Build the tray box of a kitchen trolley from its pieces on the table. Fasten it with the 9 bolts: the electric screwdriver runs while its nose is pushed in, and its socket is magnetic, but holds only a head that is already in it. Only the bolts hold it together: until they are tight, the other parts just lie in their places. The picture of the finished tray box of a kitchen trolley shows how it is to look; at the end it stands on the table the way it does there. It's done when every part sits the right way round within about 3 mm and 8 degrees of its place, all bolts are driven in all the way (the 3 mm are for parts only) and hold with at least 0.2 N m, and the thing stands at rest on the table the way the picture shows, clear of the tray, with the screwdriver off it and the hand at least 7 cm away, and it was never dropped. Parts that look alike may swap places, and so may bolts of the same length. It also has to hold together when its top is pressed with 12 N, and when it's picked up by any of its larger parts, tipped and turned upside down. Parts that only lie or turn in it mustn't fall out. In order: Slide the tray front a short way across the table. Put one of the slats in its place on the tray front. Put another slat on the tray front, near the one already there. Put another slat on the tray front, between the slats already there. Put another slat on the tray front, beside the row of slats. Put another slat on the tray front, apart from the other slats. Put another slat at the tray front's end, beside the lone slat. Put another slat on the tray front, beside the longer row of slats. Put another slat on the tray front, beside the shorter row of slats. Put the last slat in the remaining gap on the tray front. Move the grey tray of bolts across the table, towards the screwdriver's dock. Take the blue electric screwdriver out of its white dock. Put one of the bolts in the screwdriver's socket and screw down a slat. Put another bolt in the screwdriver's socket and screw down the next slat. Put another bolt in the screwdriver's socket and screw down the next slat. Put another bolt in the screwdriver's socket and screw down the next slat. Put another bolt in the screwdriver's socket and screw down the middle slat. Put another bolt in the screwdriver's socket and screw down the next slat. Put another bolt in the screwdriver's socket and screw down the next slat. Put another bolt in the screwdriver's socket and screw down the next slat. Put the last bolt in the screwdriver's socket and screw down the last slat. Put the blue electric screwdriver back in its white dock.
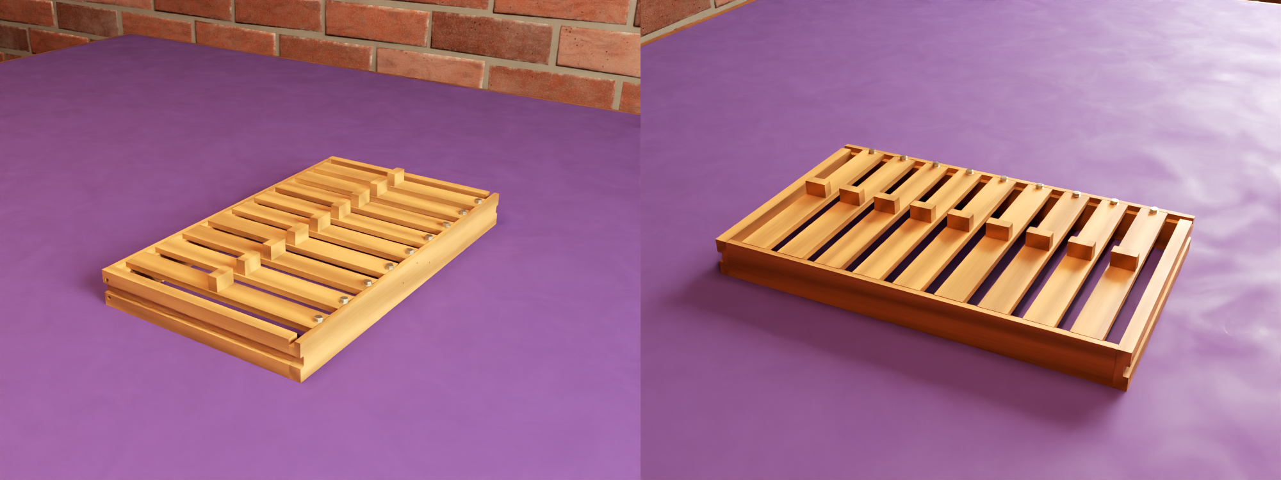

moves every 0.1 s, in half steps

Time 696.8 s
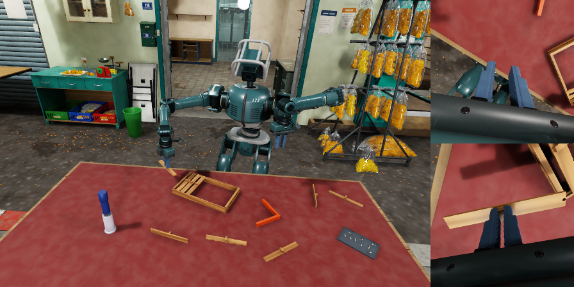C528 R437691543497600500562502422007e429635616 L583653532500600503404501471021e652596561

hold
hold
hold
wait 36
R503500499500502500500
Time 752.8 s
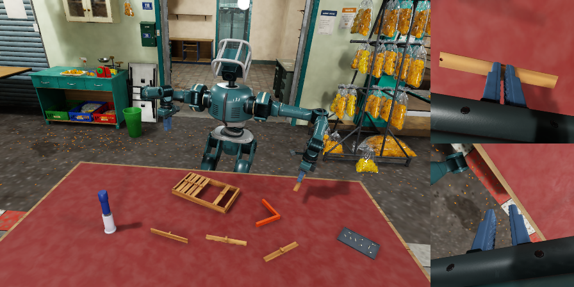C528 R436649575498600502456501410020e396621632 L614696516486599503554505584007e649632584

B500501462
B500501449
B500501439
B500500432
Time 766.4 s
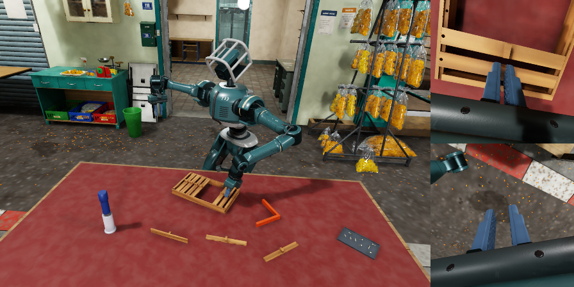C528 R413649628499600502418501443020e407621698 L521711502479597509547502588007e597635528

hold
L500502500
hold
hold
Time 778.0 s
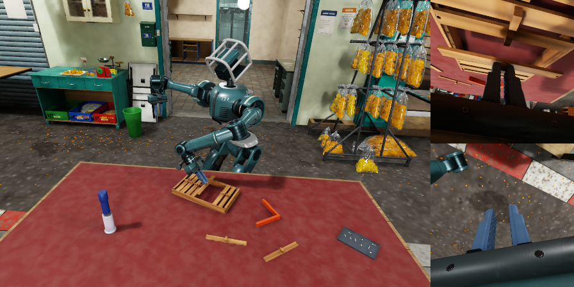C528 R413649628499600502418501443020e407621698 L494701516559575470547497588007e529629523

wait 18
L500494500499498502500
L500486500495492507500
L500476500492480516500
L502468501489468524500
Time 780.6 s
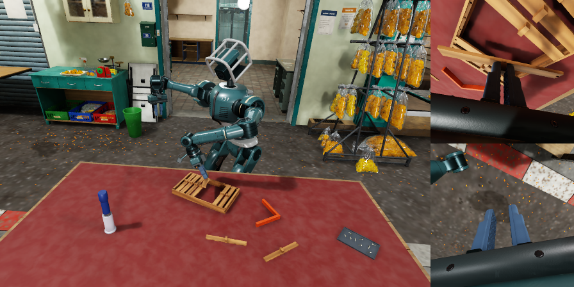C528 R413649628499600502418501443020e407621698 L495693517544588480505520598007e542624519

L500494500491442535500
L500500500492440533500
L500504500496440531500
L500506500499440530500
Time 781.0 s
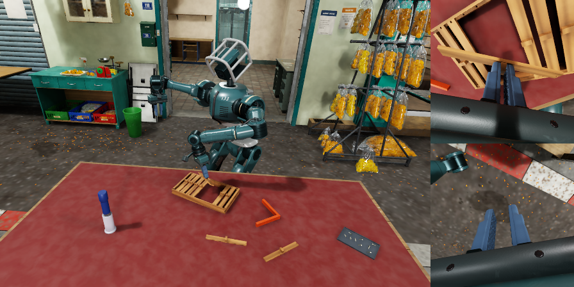C528 R413649628499600502418501443020e407621698 L495693518527596491458520588007e553624518

L502508501501438527500
L502508501504438527500
L500506500506438526500
L499504502509436526500
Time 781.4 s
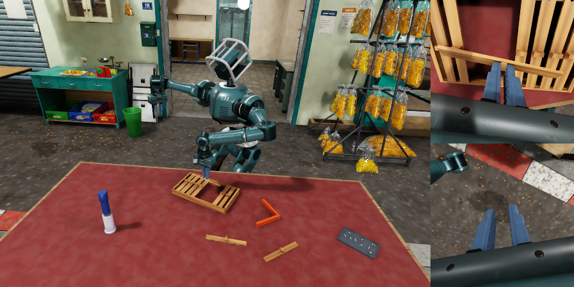C528 R413649628499600502418501443020e407621698 L495695519509600501420506559007e564627518

L499500502511436522500
L500494500515438520500e546502507
L502492501518438520500
L500490500521438519500
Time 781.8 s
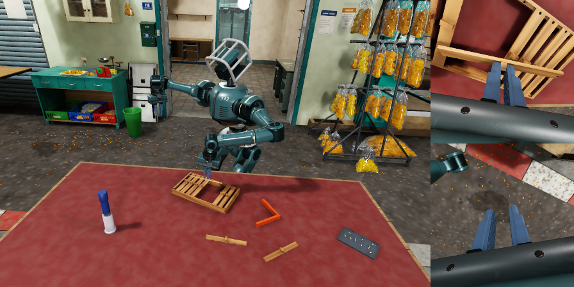C528 R413649628499600502418501443020e407621698 L494694520489599512402488516007e574628519

L500492500525438517500
L500494500526438515500
L500498500529440515500
L500502500533442513500
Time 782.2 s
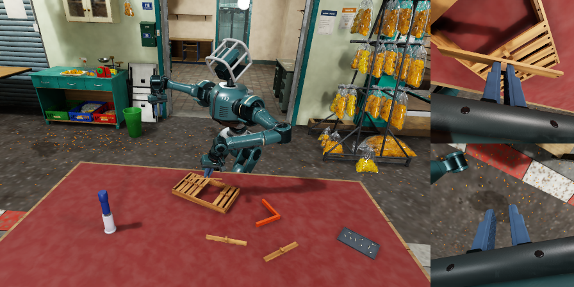C528 R413649628499600502418501443020e407621698 L493693520470593521408478467007e583630521

L500508500535444512500
L500512500537444510500
L503518499538446509500
L501524498539452507500
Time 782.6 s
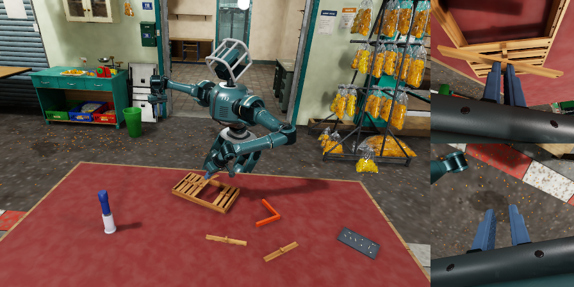C528 R413649628499600502418501443020e407621698 L492694520452583529432486428007e589633524

L500530500534460506500
L500532500525470502500
L500526500516482501500
L498518499
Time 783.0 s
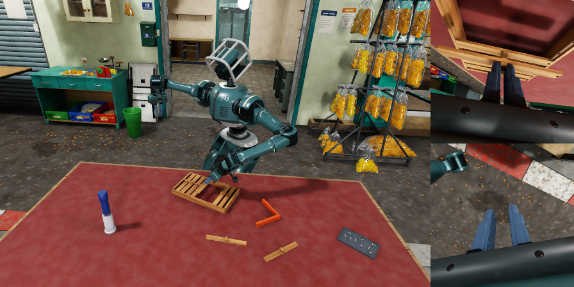C528 R413649628499600502418501443020e407621698 L492700519443575533451501413007e591635525

L498512499
hold
hold
hold
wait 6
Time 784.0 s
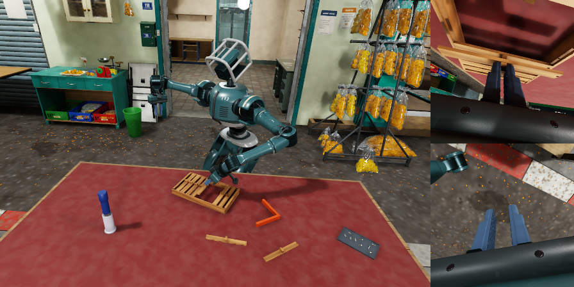C528 R413649628499600502418501443020e407621698 L492702519443575533451501413007e590636525

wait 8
L500502500500498500500
L501506498
L503512499502498501500
L500518500
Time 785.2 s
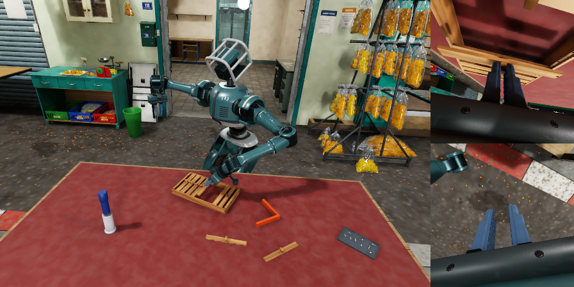C528 R413649628499600502418501443020e407621698 L492703519442575533452501412007e590636525

L498518499
L498516499501498498500
L500514500
L500510500
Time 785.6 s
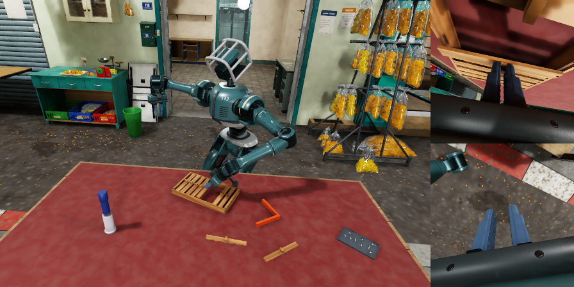C528 R413649628499600502418501443020e407621698 L492707519442575533453502412007e589637524

L500506500
L500504500
L501502498
L499500497
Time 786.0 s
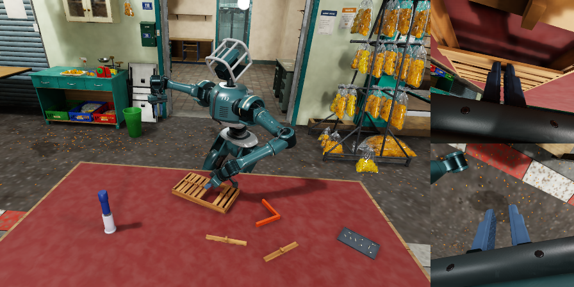C528 R413649628499600502418501443020e407621698 L492708519442575533453502412007e589637524

L499500497
hold
L498504499499500502500
L498506499496500502500
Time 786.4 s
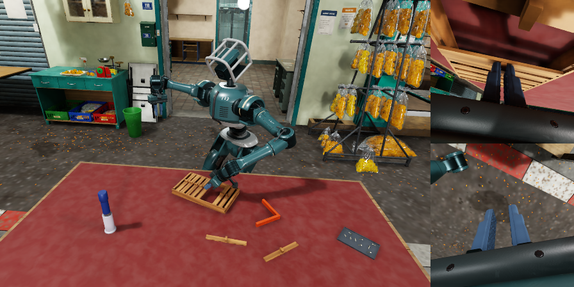C528 R413649628499600502418501443020e407621698 L492708518442575532453501412007e589637524

L498506499496500502500
L499506497496500502500
hold
L501504498
hold
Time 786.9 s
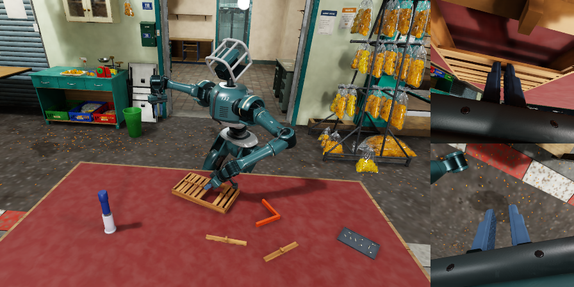C528 R413649628499600502418501443020e407621698 L491709518441574531453499412007e589637524

hold
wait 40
L501504498498500499515
L501504498498500499513
L500502500
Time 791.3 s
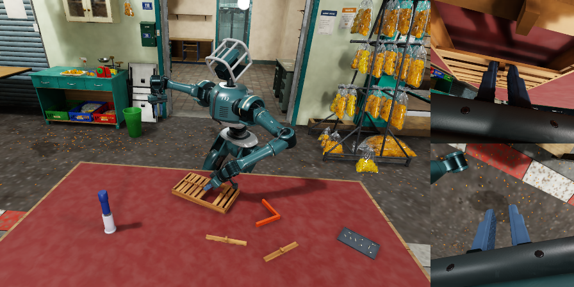C528 R413649628499600502418501443020e407621698 L491709518441575530453498412019e589637524

hold
hold
L500496500e498492499
L501488498
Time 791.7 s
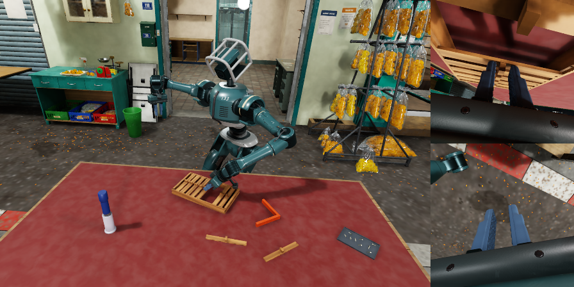C528 R413649628499600502418501443020e407621698 L492708518441575530453499412020e589637524

L506474492497500498500
L517468482493502495504
L534468465487504491500
L549476449482506488500
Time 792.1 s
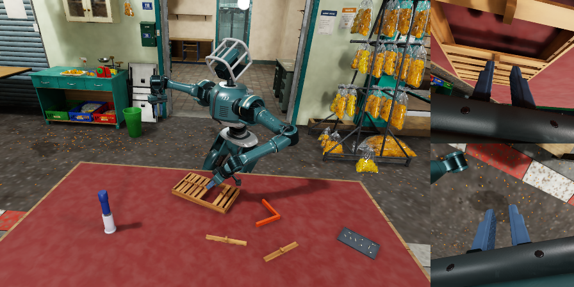C528 R413649628499600503418501443020e407620698 L497702513445580526451494413024e592634525

L559486434477508484500
L565496426474510482500
L570502422472510481500
L572504423471512478500
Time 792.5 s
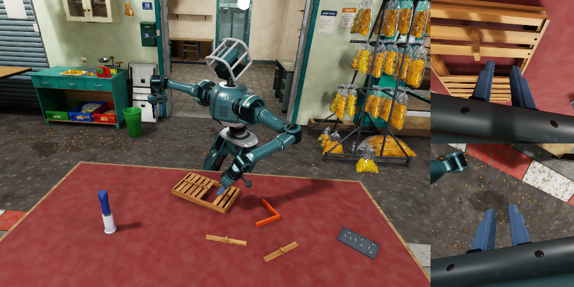C528 R413649628499600502418501443020e407620698 L511702497458590513443485419024e596633528

L572504423472512476500
L574504420474512478500
L575504418474510478500
L576502421475510476500
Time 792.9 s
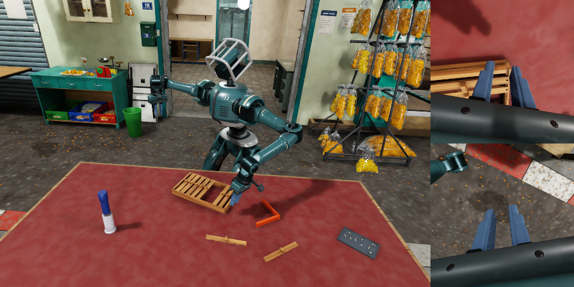C528 R413649628499600502418501443020e407620698 L527703480475597498434481428024e597633528

L575500423476512474500
L573500421476512474500
L572500423476512474500
L572500423478512473500
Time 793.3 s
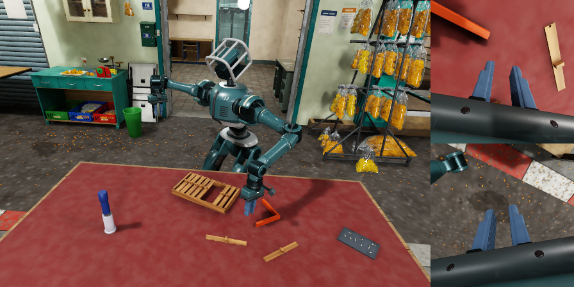C528 R413649628499600502418501443020e407620698 L544704464492598483424483437024e596633528

L573500424480512472500
L573500424480512472500e482496490
Re499506497 L572500423480512472500
L567500422481512470500e471500485
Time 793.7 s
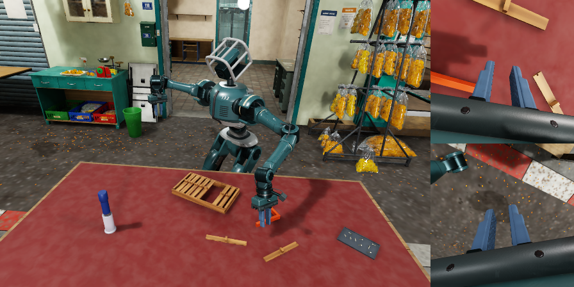C528 R413649628499600502418501443020e407620698 L560704447510595469416492446024e593633526

L563502429483510472500
L554498438485508475500
L545504456489506480500
L527502470492506487500
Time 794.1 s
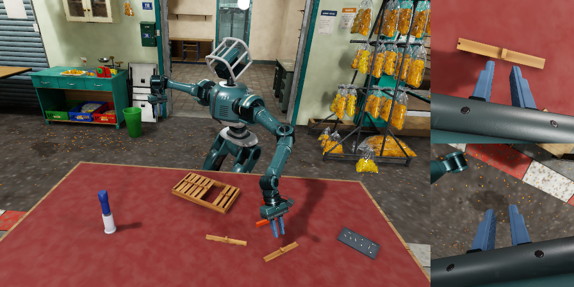C528 R413649628499600502418501443020e406620698 L571705436524589460413502452024e587634523

L512502486
L502500497
hold
L500500500
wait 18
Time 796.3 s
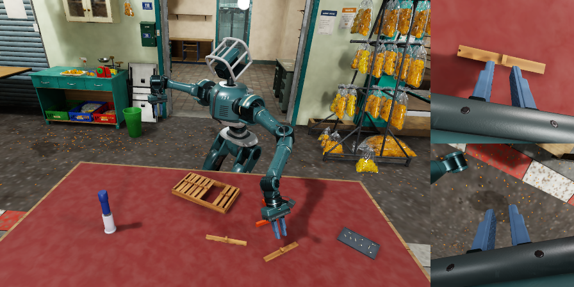C528 R413649628499600502418501443020e406620698 L572705435524588459412502452024e586634523

L501504498
L502508494
L503518488
L508528481
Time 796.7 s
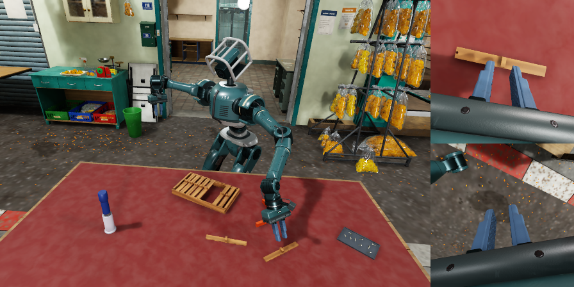C528 R413649628499600502418501443020e406620698 L573708433524588459412502452024e584635522

L507536478
L506538477
L505534482
L504528491
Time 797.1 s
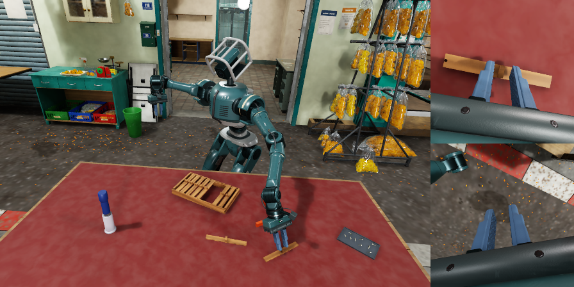C528 R413649628499600502418501443020e406620698 L574715429524588459412502452024e575641520

L501520496
L499512497
hold
hold
L500500500500502500476
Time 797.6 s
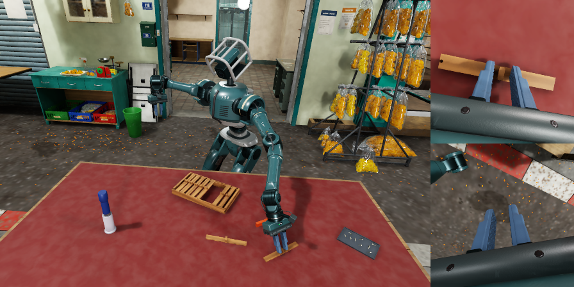C528 R413649628499600502418501443020e406620698 L574717428524588459412502452024e572644520

hold
L500500500500500500500
hold
hold
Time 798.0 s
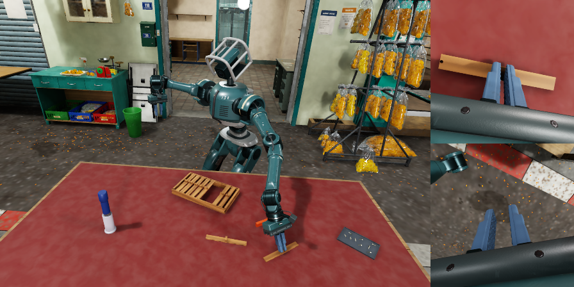C528 R413649628499600502418501443020e406620698 L574718428524588459412502453007e572644520

hold
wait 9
L500494500
L500486500
L497470505503504499500
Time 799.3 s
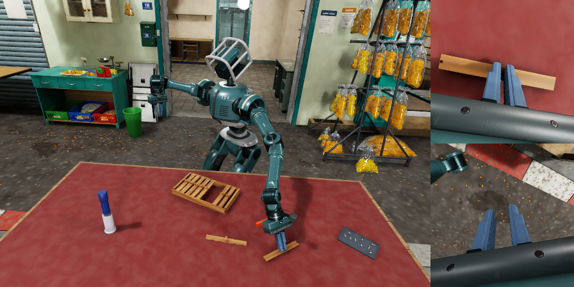C528 R413649628499600502418501443020e406620698 L574715428524588459412502453007e573643520

L491454513506510499500
L484442523509518497500
L475438534514526497500
L465442544517536497500
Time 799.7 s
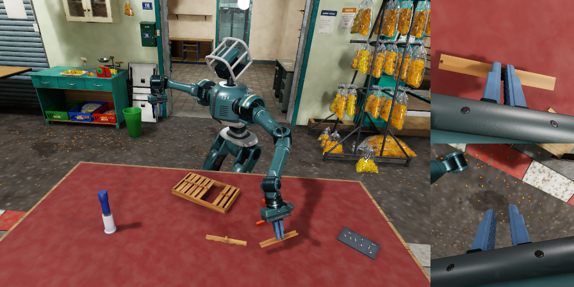C528 R413649628499600503418501443020e406620698 L570703434520591462406507468007e583635522

L456454554522544496500
L447470563524552497500
L441486569524558497500
L440496573523562499500
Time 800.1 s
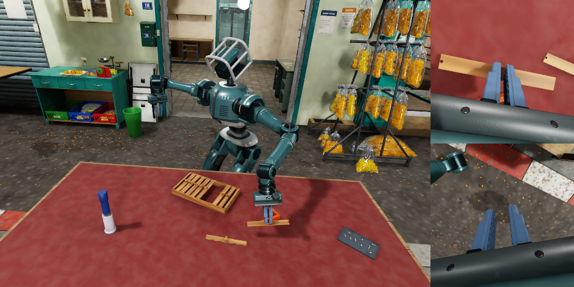C528 R413649628499600503418501443020e406620698 L559697448510595472401512509007e592632525

L438502574523564501500
L438504574522564503500
L439504575519566504500
L439504575514566507500
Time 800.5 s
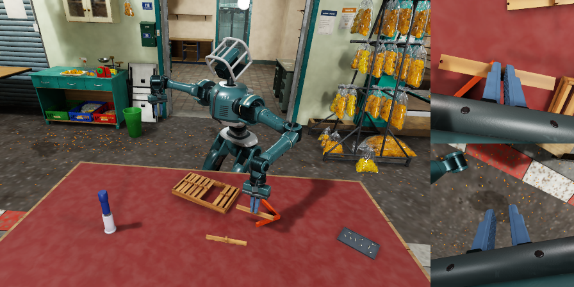C528 R413649628499600503418501443020e406620698 L547697463497599484417506555007e596631527

L438504574513564509500
L438502574512564511500
L436500573511566512500
L439496572509566516500
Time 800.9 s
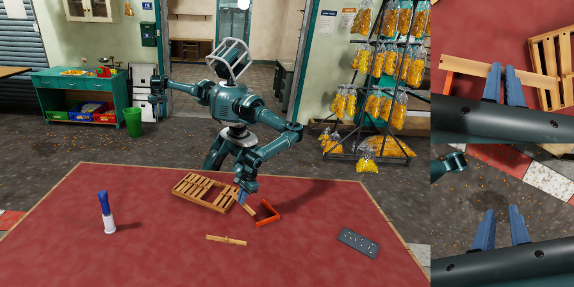C528 R413649628499600502418501443020e406620698 L534697478484599496452496588007e598631529

L439494575505564518500
L441496576504562519500
L439496575503564521500
L439500575499564523500
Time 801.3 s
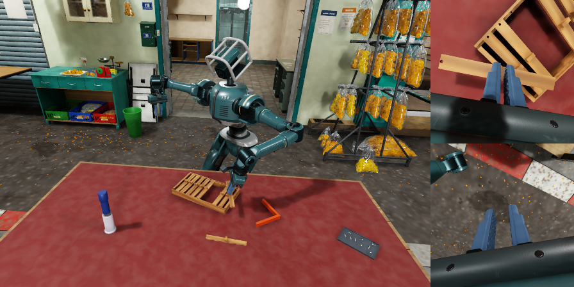C528 R413649628499600502418501443020e406620698 L521697493471595509499490600007e598632529

L442506572498560525500e493496495
L446512569496556524500
L451520566496550524500
L462526552495540521500
